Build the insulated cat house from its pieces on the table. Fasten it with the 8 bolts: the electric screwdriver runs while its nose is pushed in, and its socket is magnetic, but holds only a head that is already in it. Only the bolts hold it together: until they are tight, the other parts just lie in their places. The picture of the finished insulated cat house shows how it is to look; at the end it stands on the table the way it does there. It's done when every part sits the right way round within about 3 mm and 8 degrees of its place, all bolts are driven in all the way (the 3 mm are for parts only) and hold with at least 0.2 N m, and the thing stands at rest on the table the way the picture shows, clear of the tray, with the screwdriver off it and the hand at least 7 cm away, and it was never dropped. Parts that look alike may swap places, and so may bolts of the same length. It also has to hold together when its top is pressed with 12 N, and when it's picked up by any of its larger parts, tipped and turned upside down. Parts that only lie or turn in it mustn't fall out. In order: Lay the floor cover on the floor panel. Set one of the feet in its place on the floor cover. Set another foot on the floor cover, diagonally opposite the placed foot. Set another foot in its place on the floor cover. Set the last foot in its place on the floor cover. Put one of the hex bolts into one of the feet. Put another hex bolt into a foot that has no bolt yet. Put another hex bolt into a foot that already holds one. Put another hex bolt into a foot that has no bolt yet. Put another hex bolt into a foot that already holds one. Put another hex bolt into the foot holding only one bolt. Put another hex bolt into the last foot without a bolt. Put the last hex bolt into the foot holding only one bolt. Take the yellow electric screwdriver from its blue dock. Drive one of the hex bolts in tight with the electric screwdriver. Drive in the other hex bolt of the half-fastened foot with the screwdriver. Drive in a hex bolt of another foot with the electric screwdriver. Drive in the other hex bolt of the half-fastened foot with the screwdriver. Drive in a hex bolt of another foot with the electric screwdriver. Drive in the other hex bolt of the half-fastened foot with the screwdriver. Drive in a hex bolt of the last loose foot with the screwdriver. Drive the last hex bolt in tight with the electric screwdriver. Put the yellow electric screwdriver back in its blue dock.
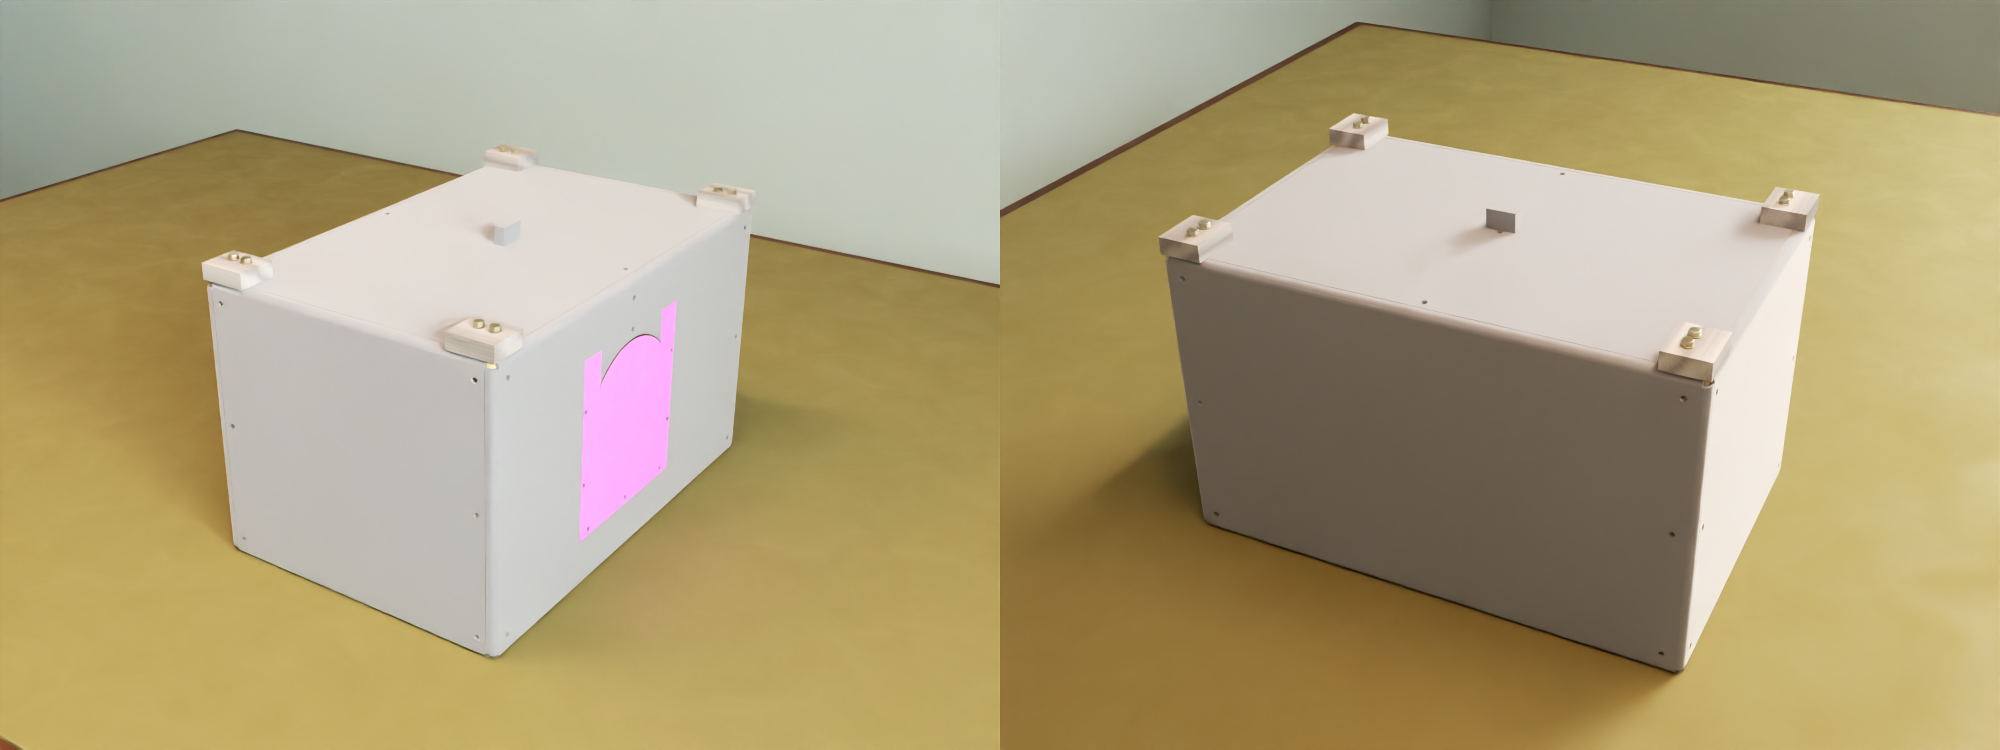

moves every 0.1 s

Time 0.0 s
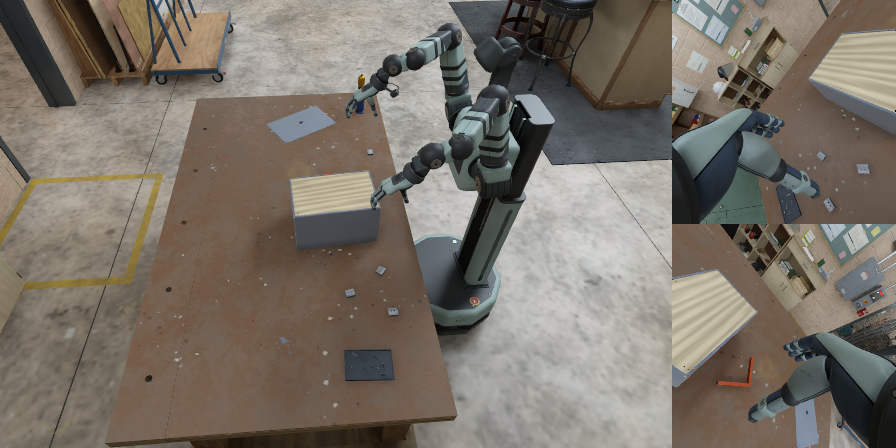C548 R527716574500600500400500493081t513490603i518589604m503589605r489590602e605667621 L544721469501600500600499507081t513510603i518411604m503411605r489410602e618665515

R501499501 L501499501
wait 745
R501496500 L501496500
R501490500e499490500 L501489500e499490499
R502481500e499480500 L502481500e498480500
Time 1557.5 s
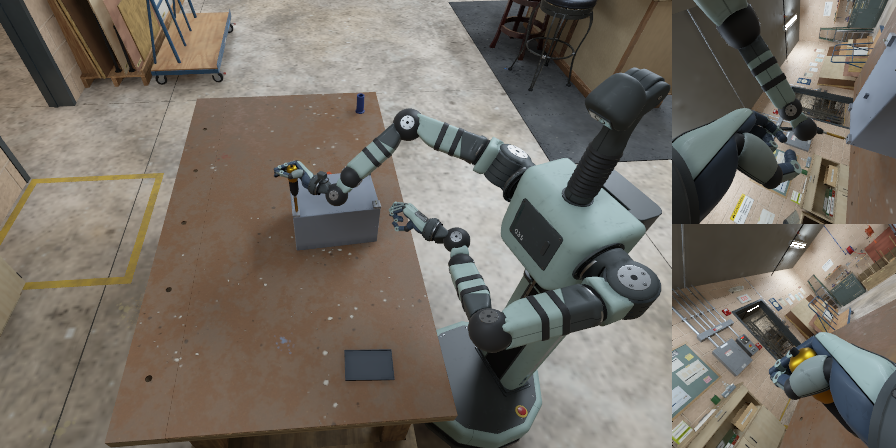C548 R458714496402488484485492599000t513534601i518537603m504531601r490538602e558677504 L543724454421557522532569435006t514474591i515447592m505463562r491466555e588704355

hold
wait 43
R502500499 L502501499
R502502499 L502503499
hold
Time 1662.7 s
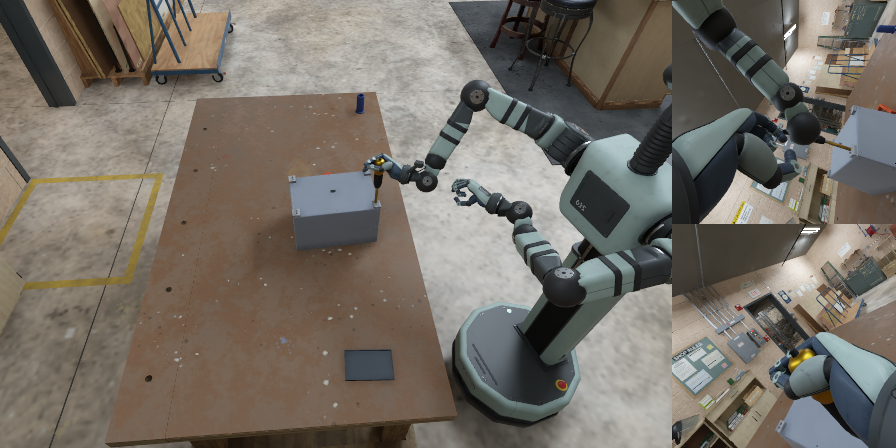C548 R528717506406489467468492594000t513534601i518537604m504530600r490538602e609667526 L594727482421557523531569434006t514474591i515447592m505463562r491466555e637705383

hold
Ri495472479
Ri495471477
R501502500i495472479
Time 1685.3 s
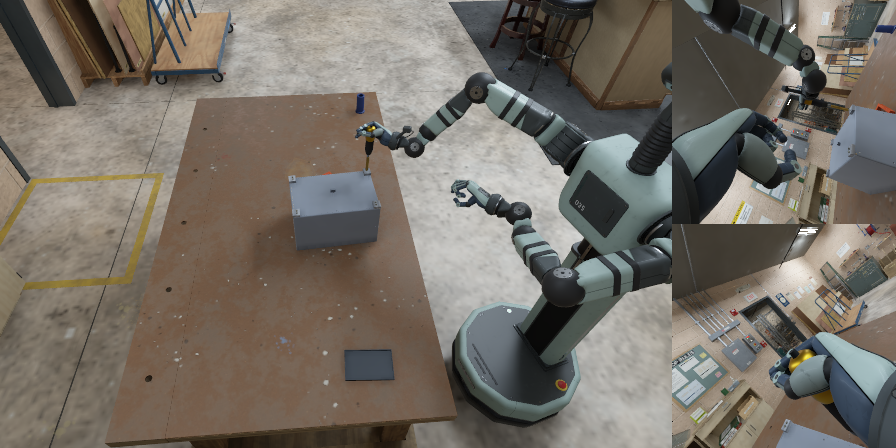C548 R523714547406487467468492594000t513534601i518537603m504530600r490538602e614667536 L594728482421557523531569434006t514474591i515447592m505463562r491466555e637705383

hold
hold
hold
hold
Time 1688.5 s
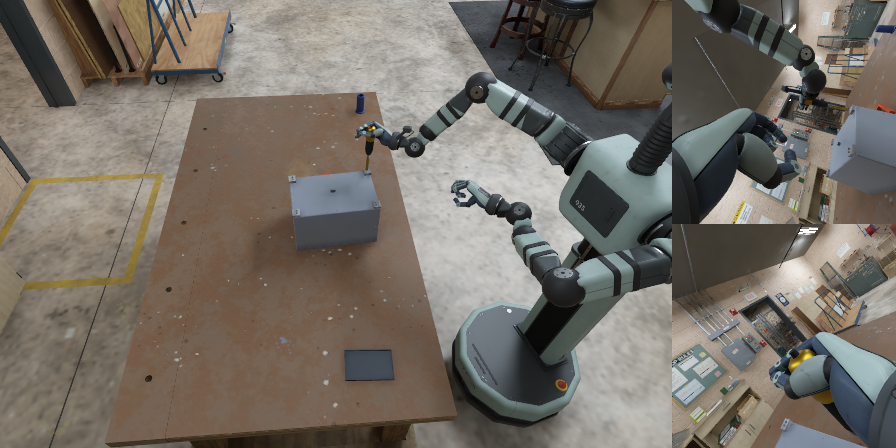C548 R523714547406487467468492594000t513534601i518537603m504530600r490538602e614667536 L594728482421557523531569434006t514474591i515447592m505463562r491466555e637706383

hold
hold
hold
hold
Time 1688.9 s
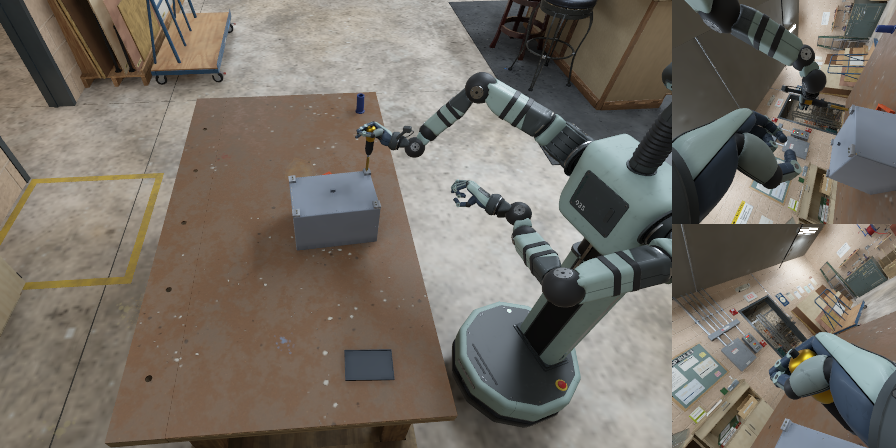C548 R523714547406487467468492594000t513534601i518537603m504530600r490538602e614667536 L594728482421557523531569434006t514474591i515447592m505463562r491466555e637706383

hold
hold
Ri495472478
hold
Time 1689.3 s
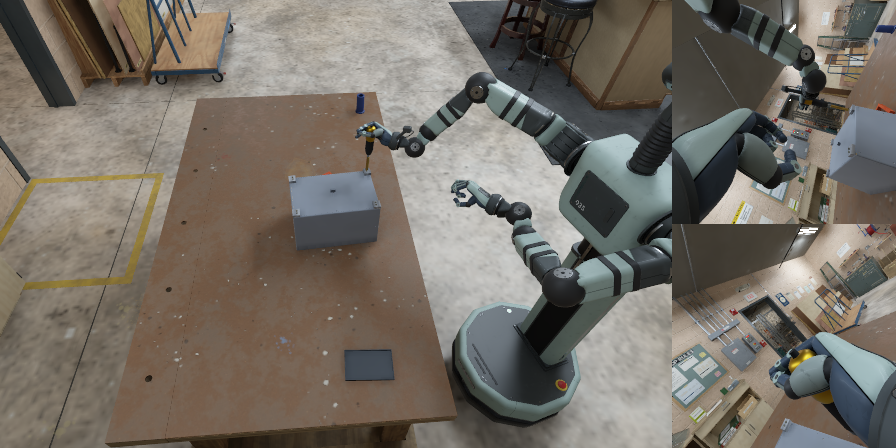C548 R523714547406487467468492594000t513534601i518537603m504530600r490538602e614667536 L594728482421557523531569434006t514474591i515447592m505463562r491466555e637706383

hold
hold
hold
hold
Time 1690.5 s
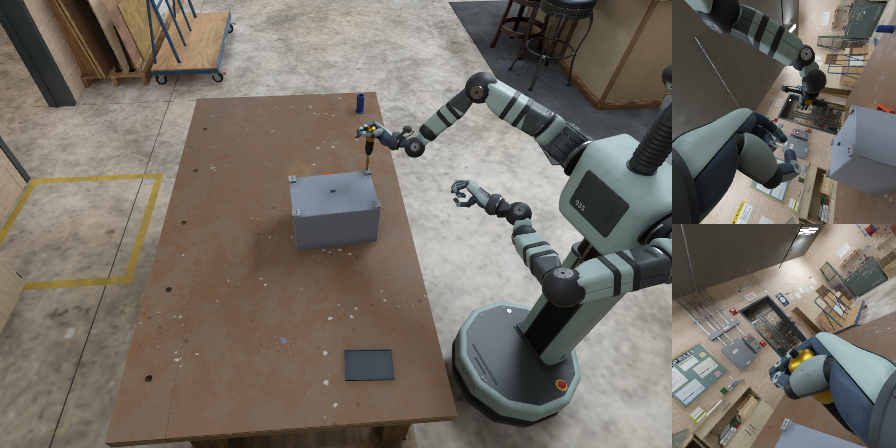C548 R523714547406487467468492594000t513534601i518537603m504530600r490538602e614667536 L594728482421557523531569434006t514474591i515447592m505463562r491466555e637706383

hold
hold
hold
hold
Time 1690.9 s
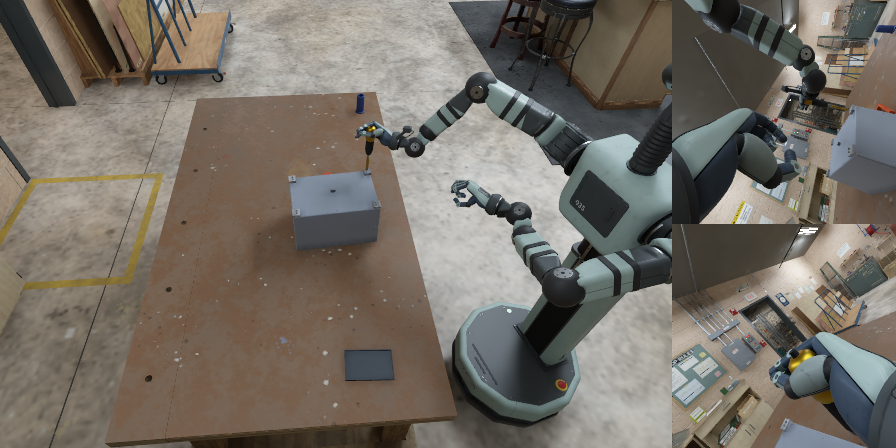C548 R523714547406487467468492594000t513534601i518537603m504530600r490538602e614667536 L594728482421557523531569434006t514474591i515447592m505463562r491466555e637706383

hold
R502500499
R502501499
hold
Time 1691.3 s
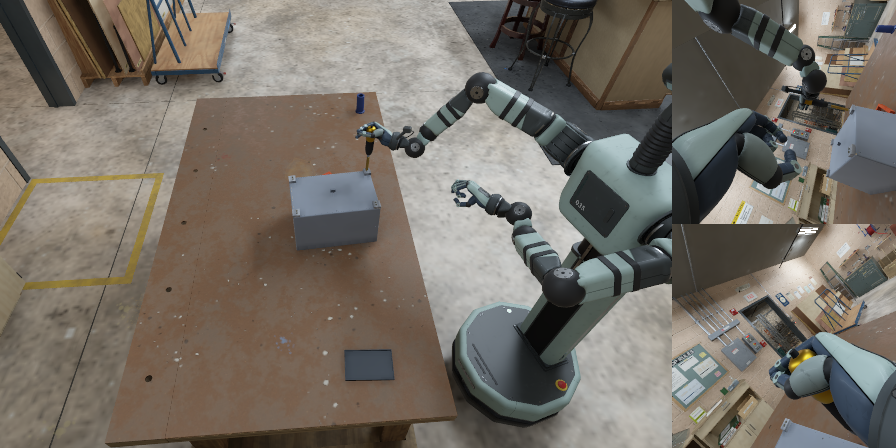C548 R523715547406487467468492594000t513534601i518537603m504530600r490538602e614667536 L594728481421557523531569434006t514474591i515447592m505463562r491466555e637706383

R501502500
hold
R502502500
R502502500500500500500
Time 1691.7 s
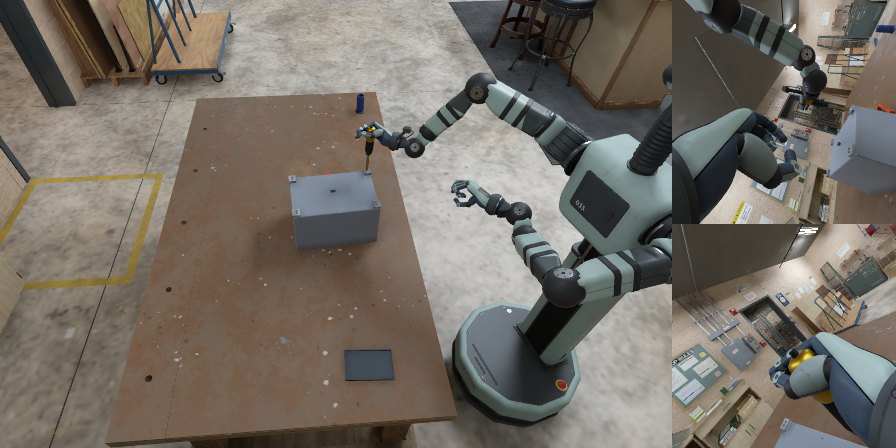C548 R523715547406487467468492594000t513534601i518537603m504530600r490538602e614667536 L594728481421557523531569434006t514474591i515447592m505463562r491466555e637706383

hold
R502502500i495472478
hold
R502502499
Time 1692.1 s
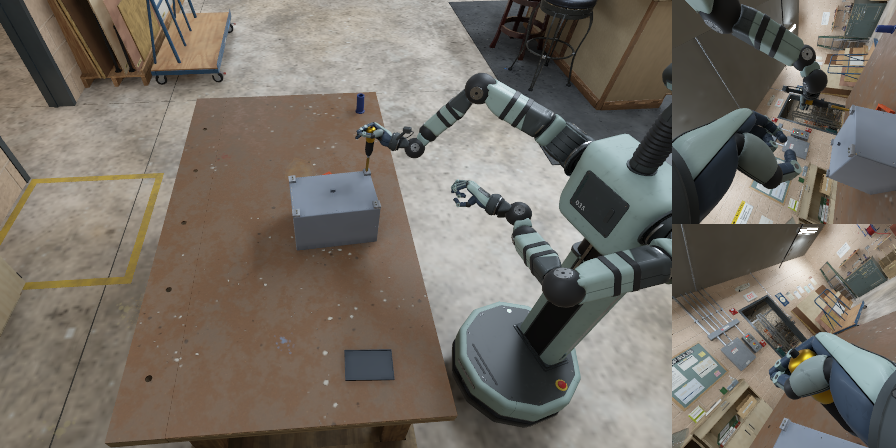C548 R523715547406488467468492594000t513534601i518537603m504530600r490538602e614667536 L594728482421557523531569434006t514474591i515447592m505463562r491466555e637706383

R502502499
hold
R501502500
hold
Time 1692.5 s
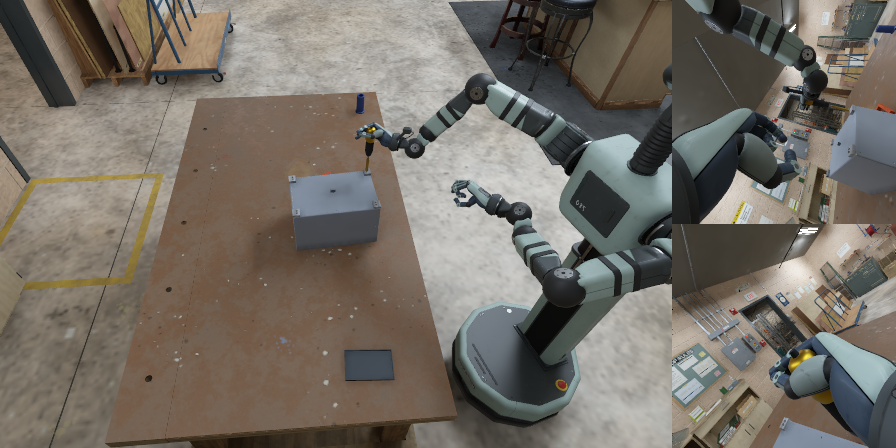C548 R523715547406488467468492594000t513534601i518537603m504530600r490538602e614668536 L594728481421557523531569434006t514474591i515447592m505463562r491466555e637706383

hold
hold
hold
hold
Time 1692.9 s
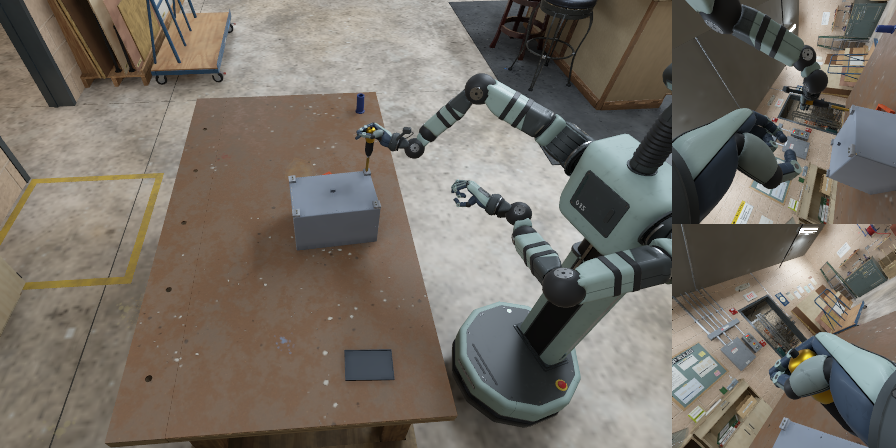C548 R523716547406488467468492594000t513534601i518537603m504530600r490538602e614668536 L594728481421557523531569434006t514474591i515447592m505463562r491466555e637706383

hold
hold
R502502500e503510508
hold
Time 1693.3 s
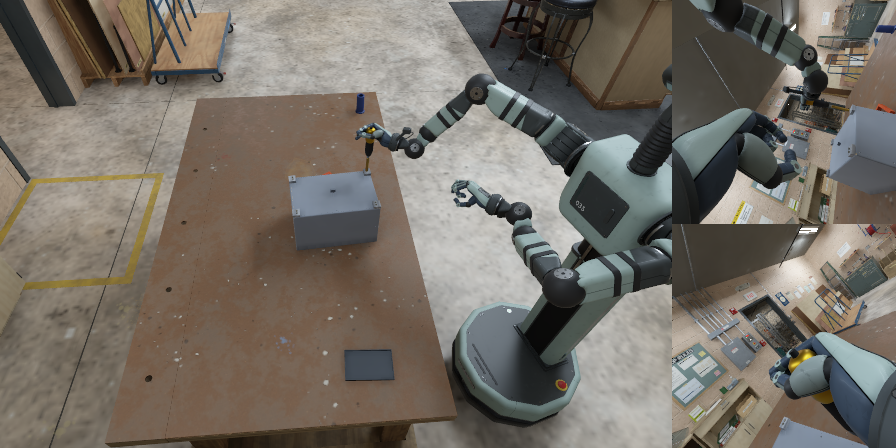C548 R523716547406488467468492594000t513534602i518537603m504530600r490538602e614669537 L594728481421557523531569435006t514474591i515447592m505463562r491466555e637706383

hold
hold
R502502499
hold
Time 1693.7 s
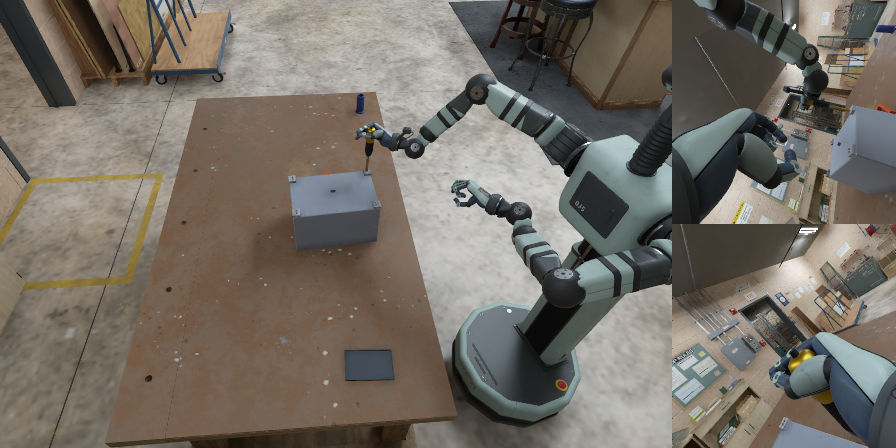C548 R523716547406488467468492594000t513534601i518537603m504530600r490538602e615669538 L594728481421557523531569434006t514474591i515447592m505463562r491466555e637706383

hold
R502503500
hold
hold
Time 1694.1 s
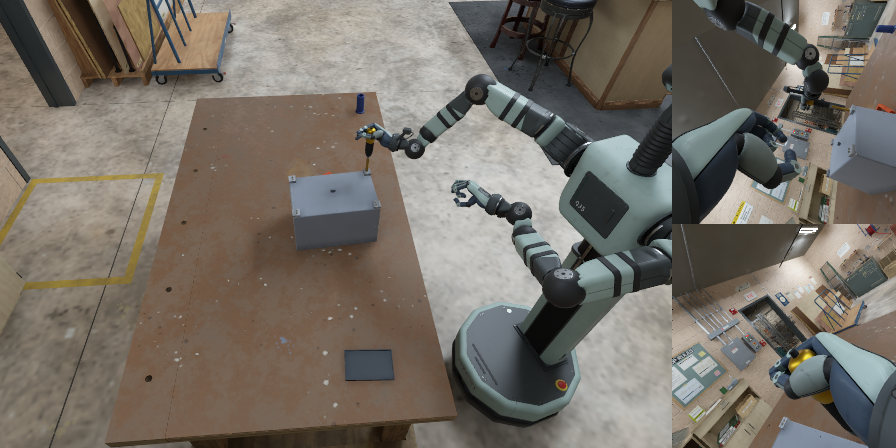C548 R523716547406488467468492594000t513534602i518537603m504530600r490538602e615669538 L594728481421557523531569434006t514474591i515447592m505463562r491466555e637706383

Ri495471477
hold
hold
R502502500
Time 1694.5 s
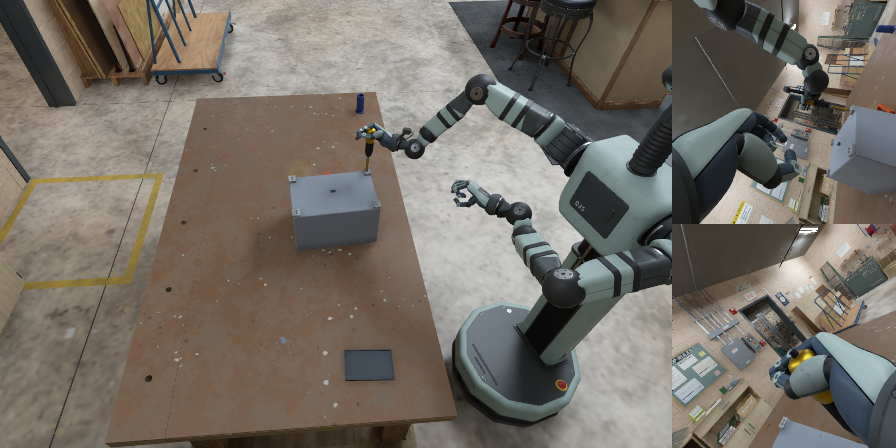C548 R523716547406488467468492594000t513534602i518537603m504530600r490538602e615669538 L594728481421557523531569434006t514474591i515447592m505463562r491466555e637706383

hold
hold
hold
R501503500
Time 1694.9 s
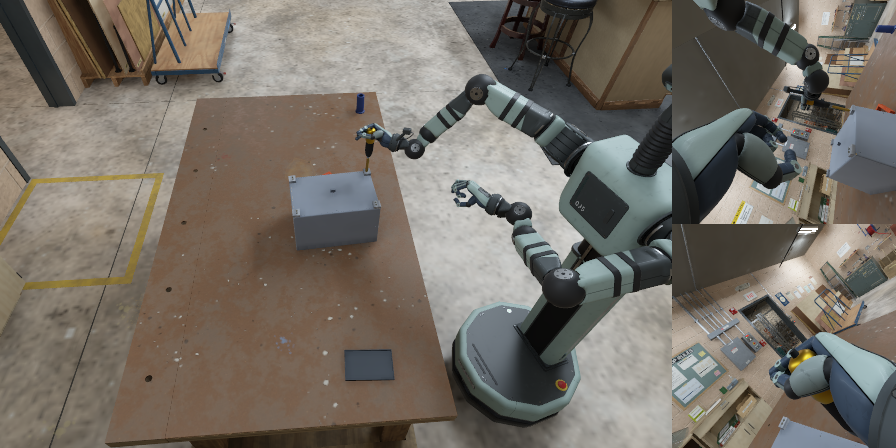C548 R523716547406488467468492594000t513534602i518537603m504530600r490538602e615669538 L594728482421557523531569434006t514474591i515447592m505463562r491466555e637706383

hold
R502502500
Ri495471477
R502502500
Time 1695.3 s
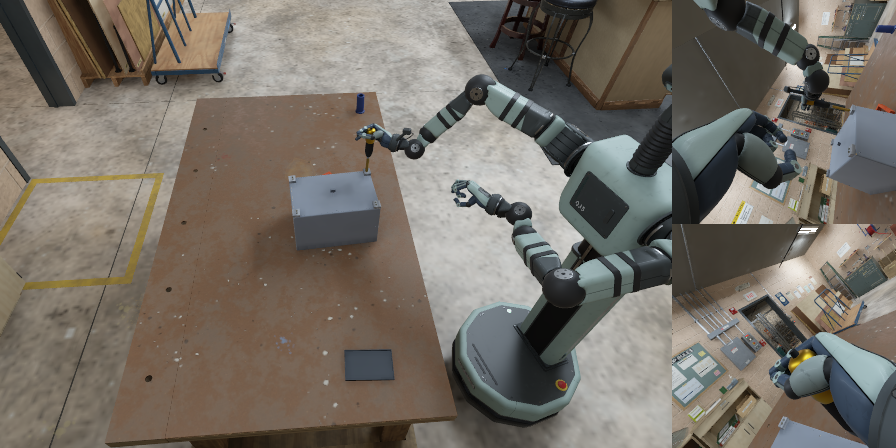C548 R523717547406488467468492594000t513534602i518537603m505530600r490538602e615670538 L594728481421557523531569434006t514474591i515447592m505463562r491466555e637706383

hold
hold
hold
hold
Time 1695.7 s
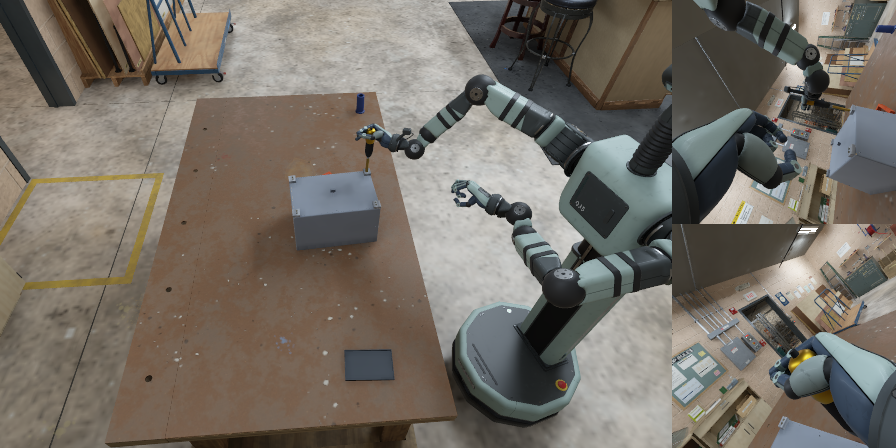C548 R523717547406488467468492594000t513534602i518537603m505530600r490538602e615670538 L594728481421557523531569434006t514474591i515447592m505463562r491466555e637706383

hold
hold
hold
hold
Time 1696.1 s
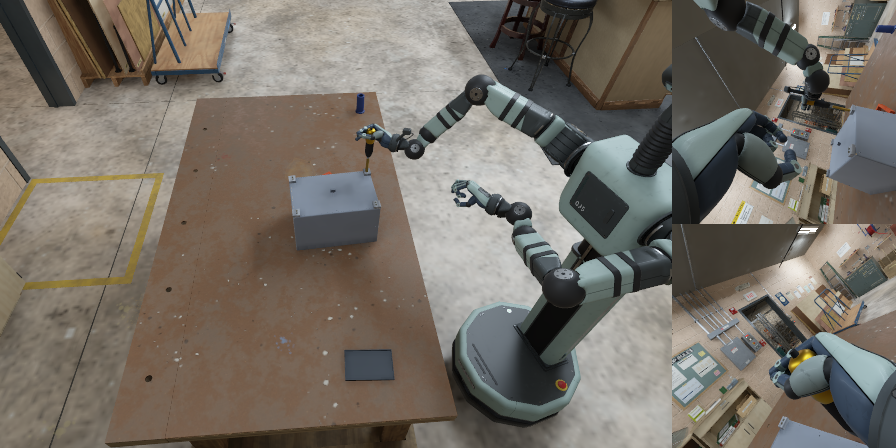C548 R523717547406488467468492594000t513534602i518537603m505530600r490538602e615670538 L594728481421557523531569434006t514474591i515447592m505463562r491466555e637706383

hold
hold
R502502499
hold
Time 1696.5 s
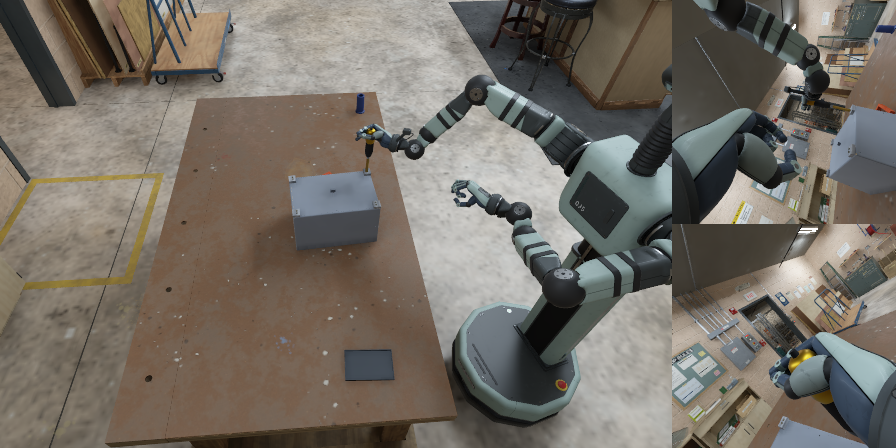C548 R523717547406488467468492594000t513534602i518537603m505530600r490538602e615670538 L594728481421557523531569434006t514474591i515447592m505463562r491466555e637706383

hold
hold
R501502500
hold
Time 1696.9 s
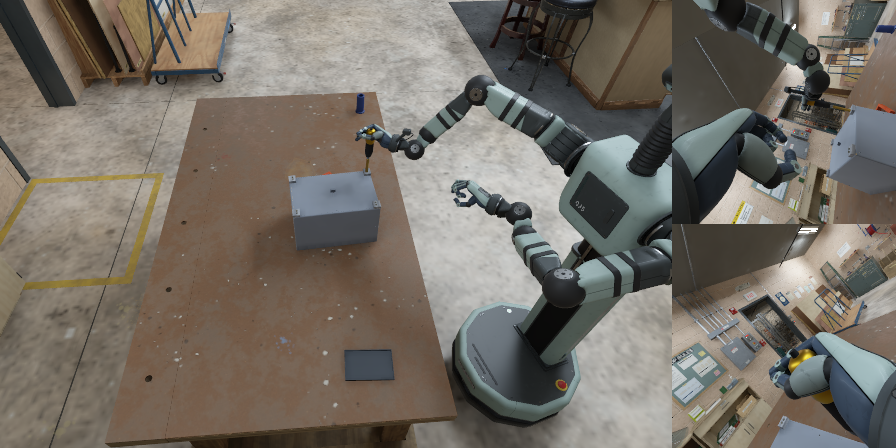C548 R523717546406488467468492594000t513534602i518537603m505530600r490538602e615670538 L594728481421557523531569434006t514474591i515447592m505463562r491466555e637706383

hold
hold
hold
R502502500
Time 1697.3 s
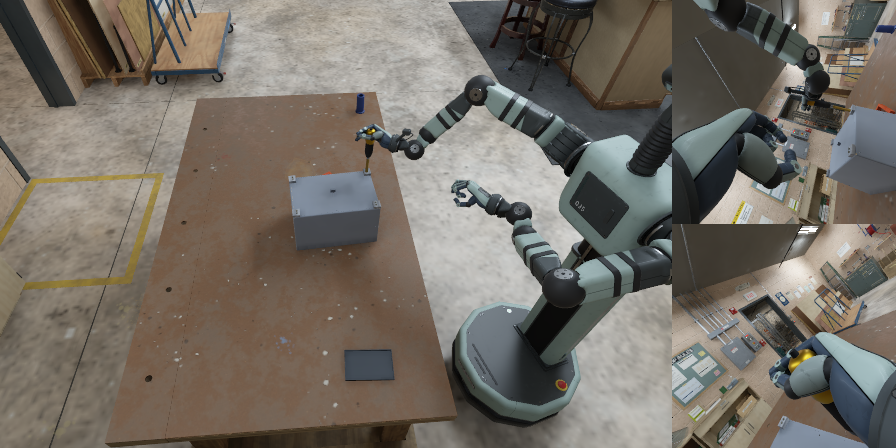C548 R523717546406488467468492594000t513534602i518537603m504530600r490538602e615670538 L594728481421557523531569434006t514474591i515447592m505463562r491466555e637706383

hold
hold
hold
R502502500
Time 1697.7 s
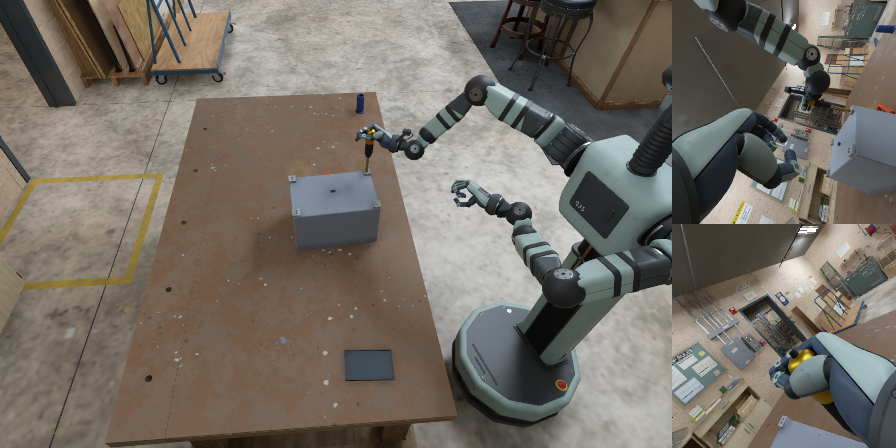C548 R523717546406488467468492594000t513534602i518537603m504530600r490538602e614670538 L594728481421557523531569434006t514474591i515447592m505463562r491466555e637706383

hold
Ri495471477
Rt507519491
hold
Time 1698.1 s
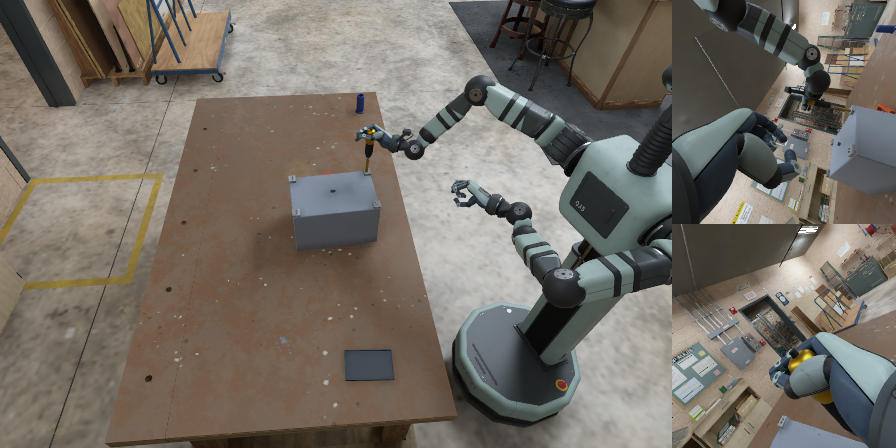C548 R523717546406488467468492594000t513534602i518537603m504530600r490538602e614670538 L594728481421557523531569434006t514474591i515447592m505463562r491466555e637706383

hold
hold
hold
hold
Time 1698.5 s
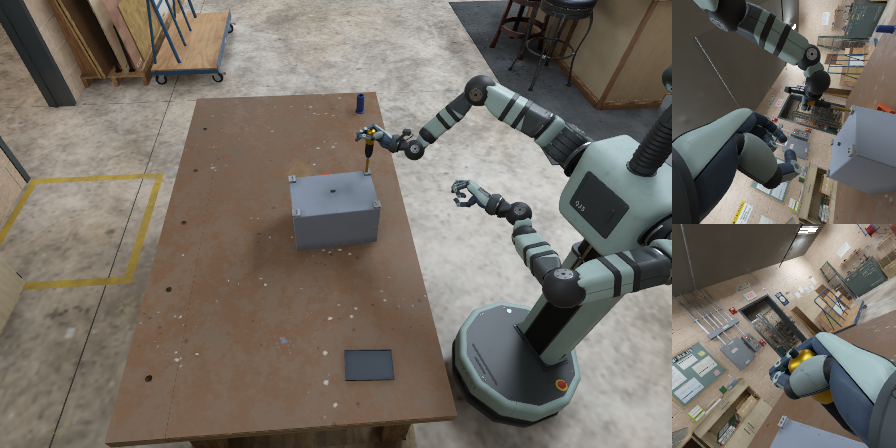C548 R523717546406488467468492594000t513534601i518537603m504530600r490538602e614670538 L594728481421557523531569434006t514474591i515447592m505463562r491466555e637706383

hold
hold
hold
hold
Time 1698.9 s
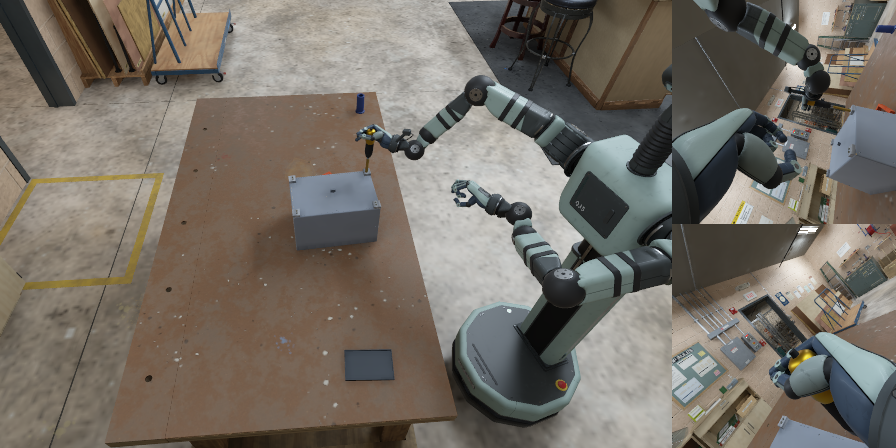C548 R523717546406488467468492594000t513534601i518537603m504530600r490538602e614670538 L594728481421557523531569434006t514474591i515447592m505463562r491466555e637706383

hold
hold
hold
hold
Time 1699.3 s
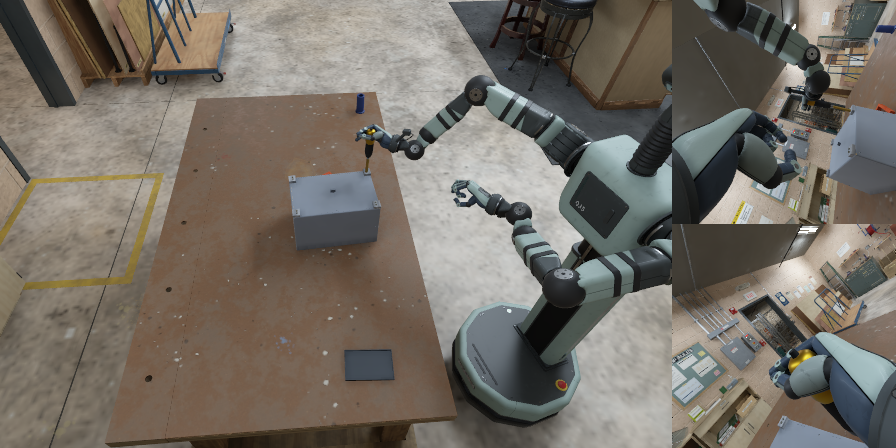C548 R523717546406488467468492594000t513534601i518537603m504530600r490538602e614670538 L594728481421557523531569434006t514474591i515447592m505463562r491466555e637706383

hold
hold
hold
hold
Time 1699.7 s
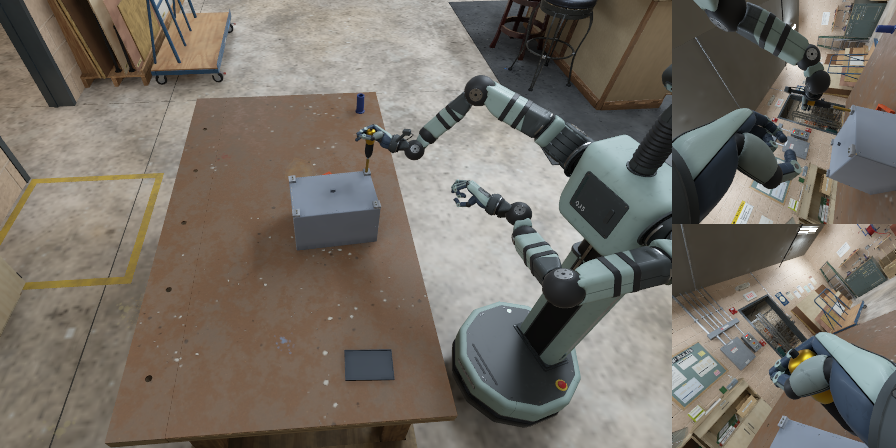C548 R523717546406488467468492594000t513534601i518537603m504530600r490538602e614670538 L594728481421557523531569434006t514474591i515447592m505463562r491466555e637706383

hold
hold
hold
hold
